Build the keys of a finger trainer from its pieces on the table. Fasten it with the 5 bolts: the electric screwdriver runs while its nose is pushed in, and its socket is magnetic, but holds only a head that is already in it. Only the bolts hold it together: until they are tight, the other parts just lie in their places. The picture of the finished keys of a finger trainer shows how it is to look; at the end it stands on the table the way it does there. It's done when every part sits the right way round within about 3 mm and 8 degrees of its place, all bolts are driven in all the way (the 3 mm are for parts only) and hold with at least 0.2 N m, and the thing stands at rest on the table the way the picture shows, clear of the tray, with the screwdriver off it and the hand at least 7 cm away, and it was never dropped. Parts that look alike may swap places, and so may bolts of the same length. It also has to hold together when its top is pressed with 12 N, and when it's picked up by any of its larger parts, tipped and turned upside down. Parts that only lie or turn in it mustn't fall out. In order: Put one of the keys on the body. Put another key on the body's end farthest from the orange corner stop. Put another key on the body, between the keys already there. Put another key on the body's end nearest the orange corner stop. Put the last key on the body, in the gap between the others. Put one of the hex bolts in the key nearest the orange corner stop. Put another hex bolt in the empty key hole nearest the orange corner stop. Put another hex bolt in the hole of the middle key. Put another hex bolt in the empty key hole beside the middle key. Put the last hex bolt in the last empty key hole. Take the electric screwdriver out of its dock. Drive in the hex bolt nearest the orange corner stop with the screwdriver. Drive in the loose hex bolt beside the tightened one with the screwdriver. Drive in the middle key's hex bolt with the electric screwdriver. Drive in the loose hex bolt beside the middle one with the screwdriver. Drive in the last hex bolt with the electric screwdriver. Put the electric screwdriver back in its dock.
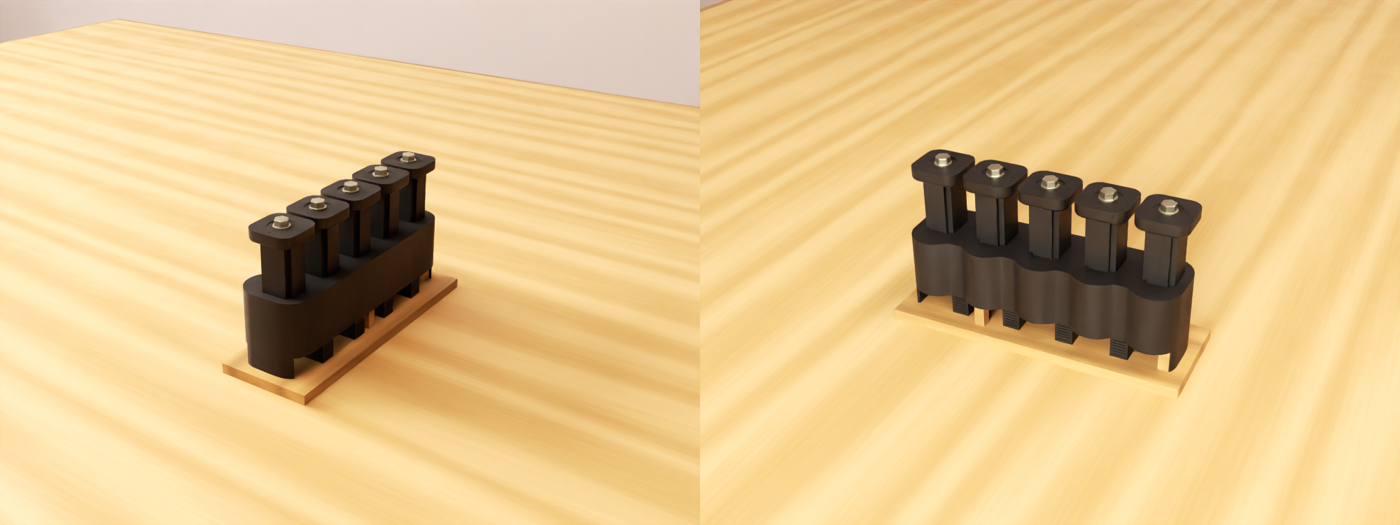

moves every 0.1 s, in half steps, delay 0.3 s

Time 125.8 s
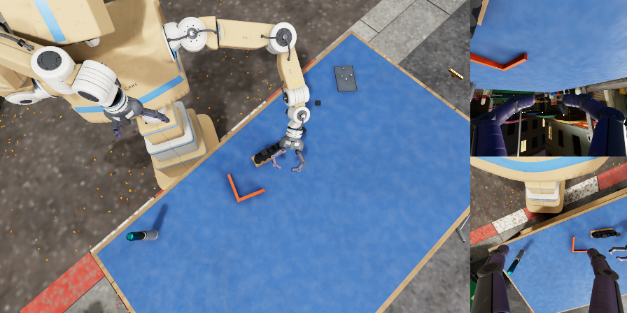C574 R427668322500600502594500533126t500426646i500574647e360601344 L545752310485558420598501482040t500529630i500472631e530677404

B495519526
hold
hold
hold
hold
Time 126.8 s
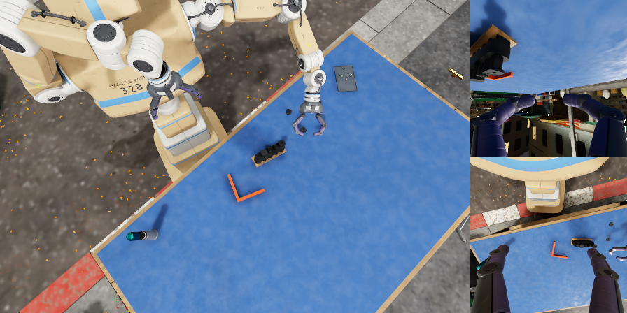C574 R448668337499600502588500547126t500426646i500574647e381601350 L567752343497558419600501497040t500529630i500472631e539677437

hold
hold
hold
hold
hold
hold
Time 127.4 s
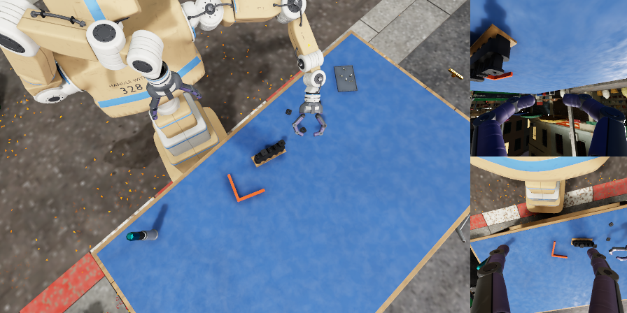C574 R448668336500600502588500547126t500426646i500574647e381601350 L567751342497558419600501497040t500529630i500472631e539677437

Lt500498501i500502500
L496498501t500496500i500504499
L496502501t500494499i500507498
L498514501t500492497i500511495
L500530500t500492497i500513495
L499548498t500502501i500497502
L499564498
L500570500
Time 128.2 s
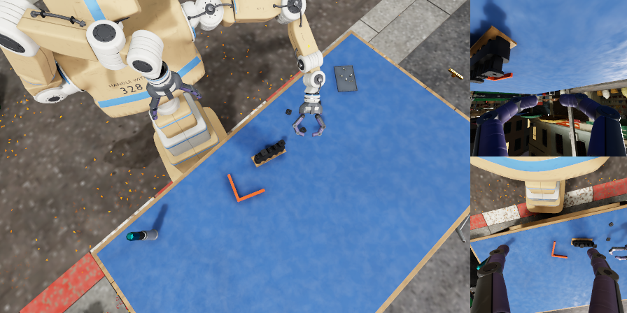C574 R448668336500600502588500547126t500426646i500574647e381601350 L567753342497558419600501497028t500523629i500478629e539678436

L498566501
L494558502
L496544501
L498526501
L497512499502500499500
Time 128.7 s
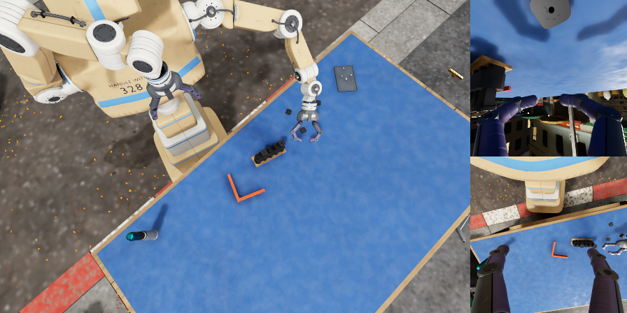C574 R448668336500600502588500547126t500426646i500574647e381601350 L567770342496558419600501496032t500525630i500476631e537690428

L497502499
hold
hold
hold
hold
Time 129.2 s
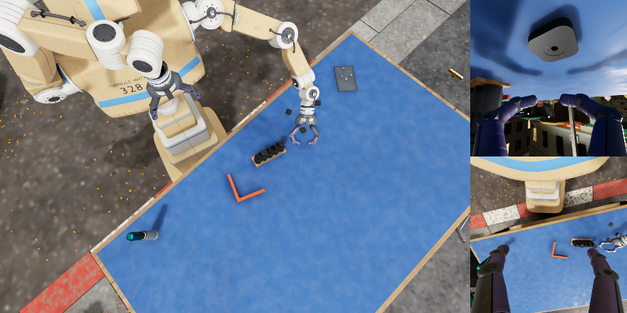C574 R448668336500600502588500547126t500426646i500574647e381601350 L567778342496558419600501496032t500525630i500476631e535696424

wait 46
L496494501501500497500
L499492503506502493500
L498490505512506487500
L497488508517510478500
L499486513525512471500
L498486516532516468500
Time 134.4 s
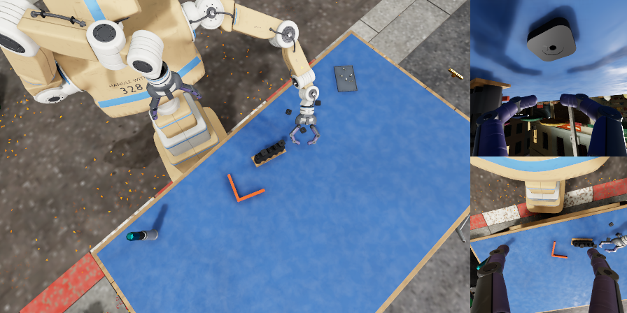C574 R448668336500600502588500547126t500426646i500574647e381601350 L567778342498560420600499496032t500525630i500476631e536694424

L499488520536520466500
L501490523538522466500
L500492526539524467500
L500494526540524471500
L500494528543526472500
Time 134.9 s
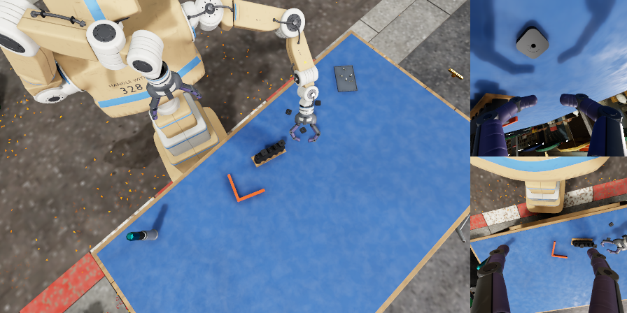C574 R448668336499600502588500547126t500426646i500574647e381601350 L568776346506577437595475480032t500525630i500476631e539684426

L501498530544526474500
L500502528544528476500e503486447
L500504526544528480500
L501504523545528484500
L498508522546530486500
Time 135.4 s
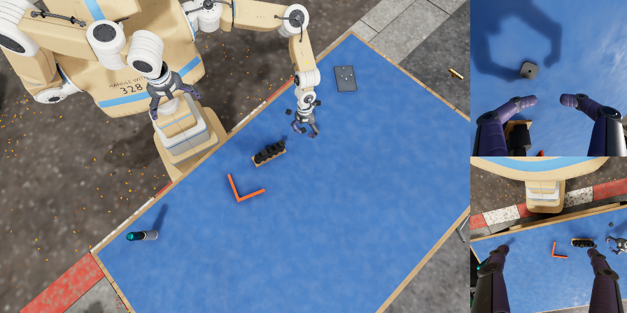C574 R448668336499600502588500547126t500426646i500574647e381601350 L569775354519592465577464447032t500525630i500476631e541678421

L498512518547528488500
L500516515541524490500
L497518510534520493500
L496518506526516496500
L497514503518510497500
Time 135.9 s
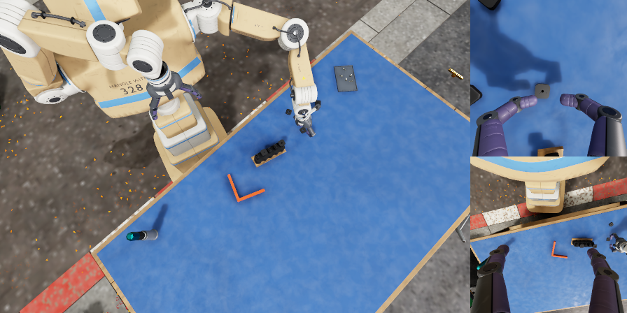C574 R448668336500600502588500547126t500426646i500574647e381602350 L570778361528596498554483417032t500525630i500476631e539677404

L496508501
L496504500
hold
hold
hold
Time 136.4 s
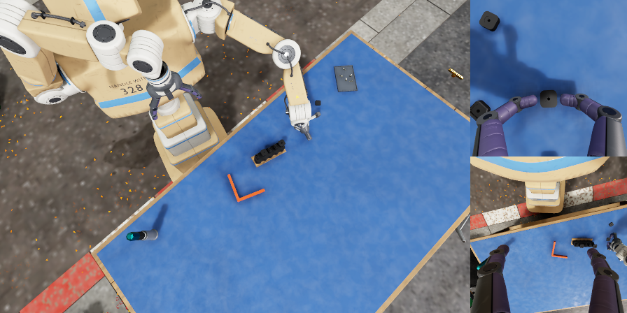C574 R448668336500600502588500547126t500426646i500574647e381602350 L571783362532594514542499409032t500525630i500476631e534681391

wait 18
L496500501
L496502501t500496500i500503500
L496502501t500494500i500505500
Li500505500
Li500505500
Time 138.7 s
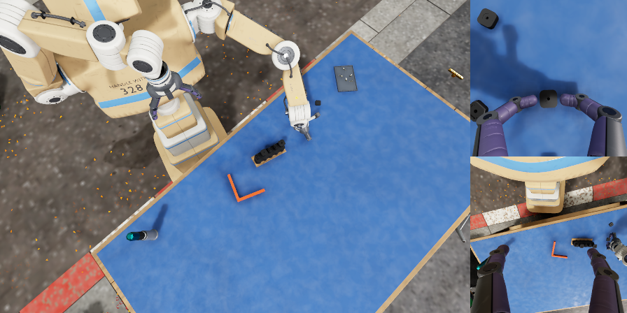C574 R448668336500600502588500547126t500426646i500574647e381602350 L571784362532594514543499410032t500525630i500476631e534682391

Lt500503500i500502500
Lt500501499i500503498
Lt500499498i500505497
Lt500496499i500506498
hold
hold
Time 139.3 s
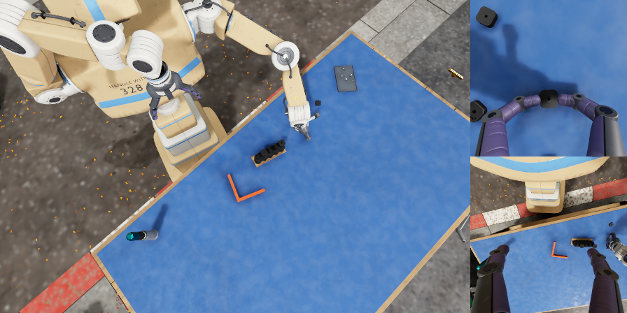C574 R448668336500600502588500547126t500426646i500574647e381602350 L570784362532594514543499410024t500521630i500481631e534682390

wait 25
L496494501
L494484502
L493470498501500497500t500496499i500506498
L484454493t500496498
L476438488500498496500
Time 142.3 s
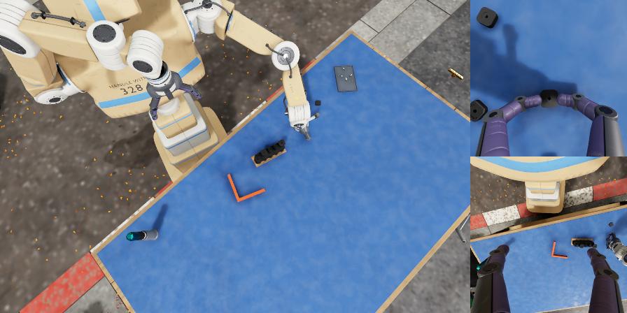C574 R448668336500600502588500547126t500426646i500574647e381602350 L570784362532594514543499409021t500520630i500482630e534682390

L463428478500496494500
L448422467500496494500i500506497
L436426459500498494500e488458464
Re506498498 L430434453500498494500e476450445
L424442449500496494500e462448431
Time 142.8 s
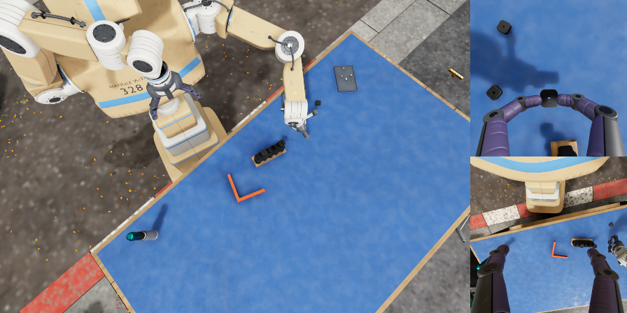C574 R448668336499600502588500547126t500426646i500574647e381602350 L564769358536592514544497410021t500520630i500482631e536674392

Re506498498 L417456447500494494500e450458423
L417480447499496492500e440476420
Re504512499 L426502454501496491500
L439514460500496494500e445516442
L457528474500498496500
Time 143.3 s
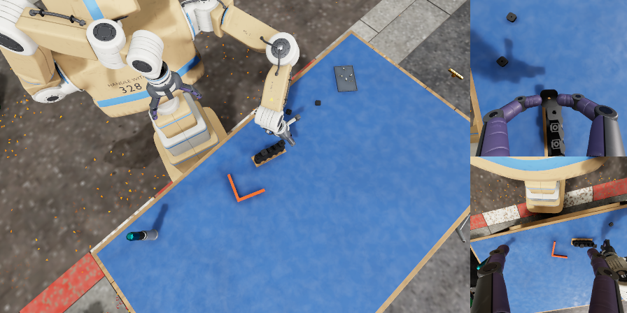C574 R448669336499600502588500547126t500426646i500574647e381600350 L545755345541590514546492411021t500520630i500482631e529661378

L476522482
L489518494499500498500
L496508500
hold
hold
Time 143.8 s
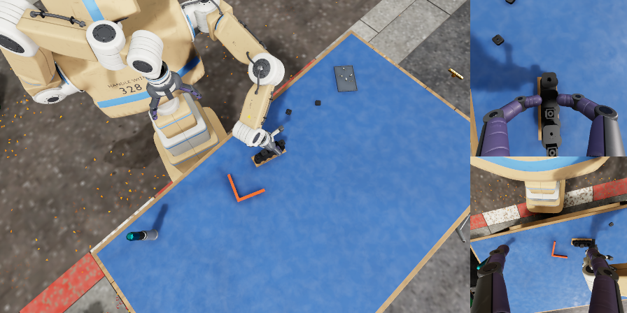C574 R448668336500600502588500547126t500426646i500574647e382601350 L533760337545588515547490412021t500520630i500482631e516665365

L498498501
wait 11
Lt500497499
Li500507497
hold
Li500506497
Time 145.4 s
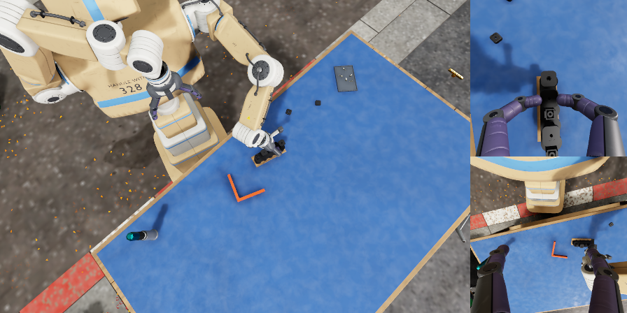C574 R448668336500600502588500547126t500426646i500574647e382600350 L533762336545588514547490412021t500520630i500482631e516666364

Lt500496498
hold
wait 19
L498500501497496499500i500505498
L499502503497494499500
L499502503
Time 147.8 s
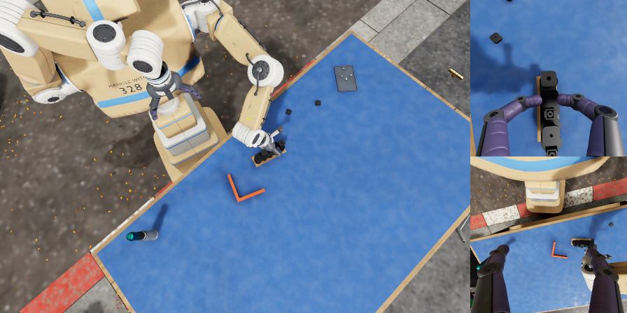C574 R448668336500600502588500547126t500426646i500574647e382600350 L533762336545588514547490412021t500520630i500483631e516666364

L498502501500498500500t500497498i500504498
L496502501
L496500501
hold
L496498501
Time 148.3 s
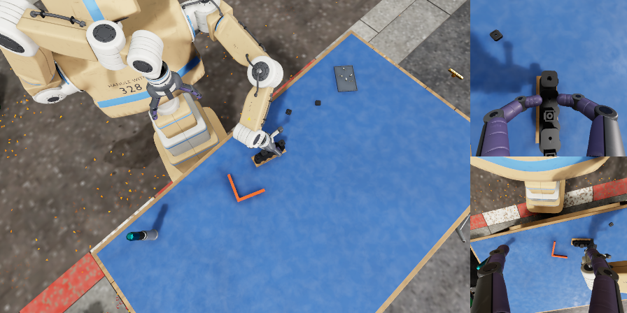C574 R448668336500600502588500547126t500426646i500574647e382600350 L534763336545588515550489414021t500520630i500483631e515667364

hold
L499500503
hold
L496496501
hold
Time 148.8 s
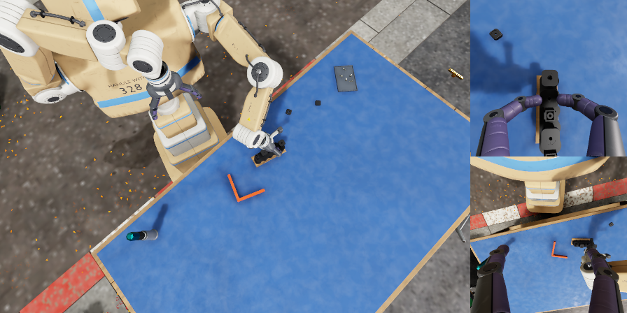C574 R448668336500600502588500547126t500426646i500574647e382600350 L533763336545588515550489414021t500520630i500483631e515668364

L498496501
hold
hold
hold
hold
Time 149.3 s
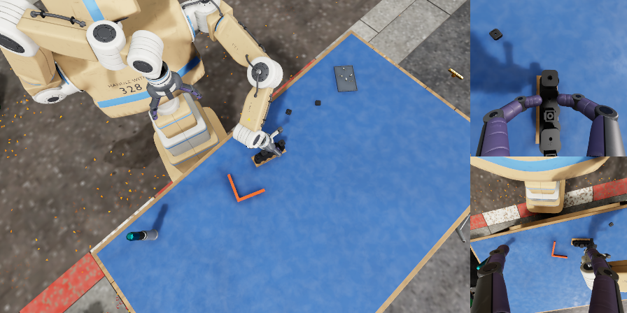C574 R448668336499600502588500547126t500426646i500574647e382601350 L533764336545588515550489414021t500520630i500483630e515668364

hold
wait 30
L499496503502504499500
L498496501504506499500
L497496499
hold
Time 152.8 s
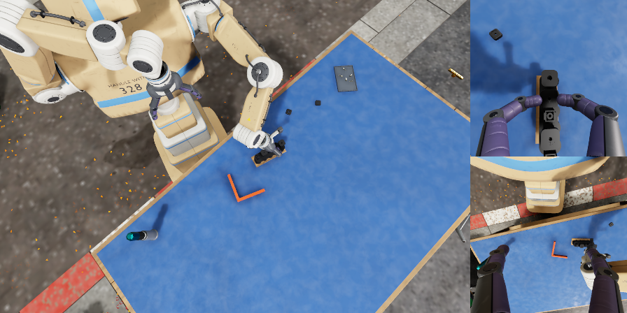C574 R448668336500600502588500547126t500426646i500574647e382600350 L534763336545588515550489414021t500520630i500483630e515668364

L500498500
L503498501498500501500
L505496502498500505500
L505496502499500509500
L501498502501500513500
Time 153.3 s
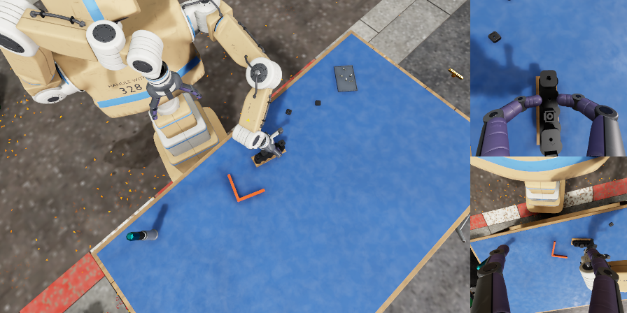C574 R448668336500600502588500547126t500426646i500574647e382600350 L534764336546588515548490413021t500520630i500482630e515668363

L500498500501500514500
L498498501504500516500
L496498501503500514500
L496498501501500508500
Li500505498
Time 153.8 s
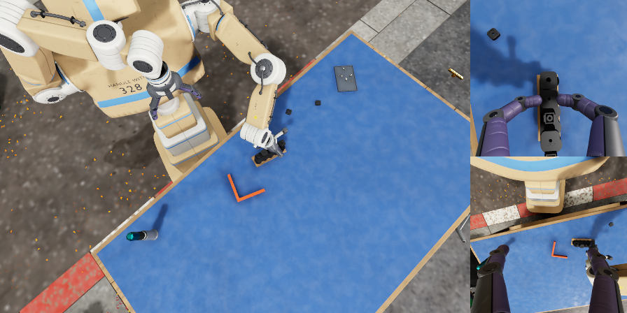C574 R448668336500600502588500547126t500426646i500574647e382601350 L535764336536592515548496413021t500520630i500482630e518667366

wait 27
Lt500497500
hold
hold
hold
hold
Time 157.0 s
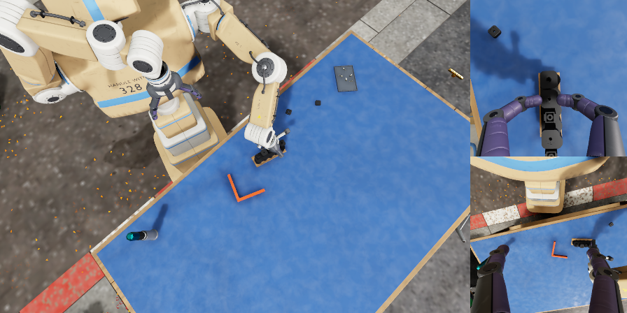C574 R448668336500600502588500547126t500426646i500574647e382600350 L535764336532593517548499412020t500520630i500483630e519667367

hold
Lt500499499i500503498
Lt500499500i500501500
Lt500502500i500498500
Lt500504500i500496500
Li500496500
Lt500502500i500496500
hold
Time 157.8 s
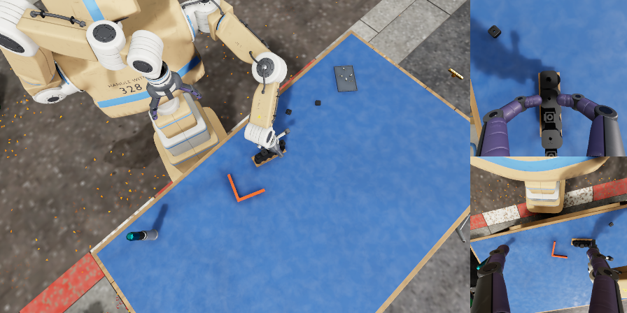C574 R448668336500600502588500547126t500426646i500574647e382601350 L535764336532593516548499412022t500520630i500482631e519667367

hold
Lt500505500i500494500
hold
hold
hold
hold
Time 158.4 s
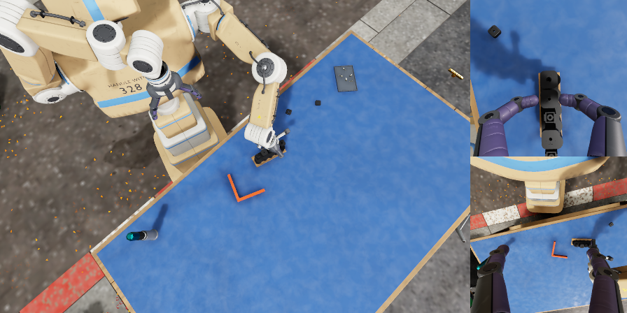C574 R448668336500600502588500547126t500426646i500574647e382600350 L535764336532593517548499412029t500523630i500477631e519667367

hold
L496492501
L496484501
L498476501
L496472501
L497474503
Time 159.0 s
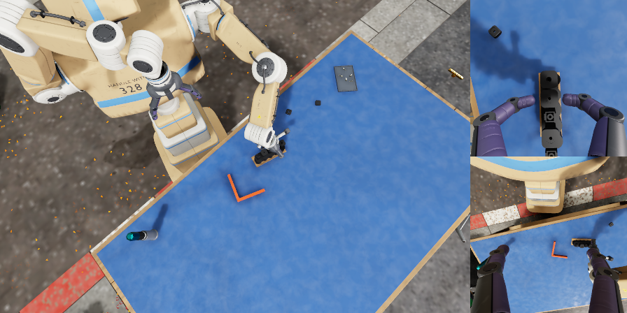C574 R448668336500600502588500547126t500426646i500574647e382600350 L534764336532593517548499412040t500528630i500472631e519667367

L498478501
L498484501
hold
hold
hold
